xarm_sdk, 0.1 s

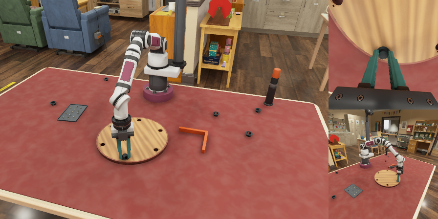R 538 26 28, 4 2 -100, -43 90 0, 21. Camera 1225 368 724, -81 -22 -54, -27 96 1
arm.set_servo_cartesian([538.3, 25.8, 28.1, -179.8, 2.7, -154.5])
arm.set_gripper_position(220)

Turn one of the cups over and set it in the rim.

arm.set_servo_cartesian([539.0, 26.9, 27.1, -180.3, 1.0, -154.5])
arm.set_gripper_position(158)
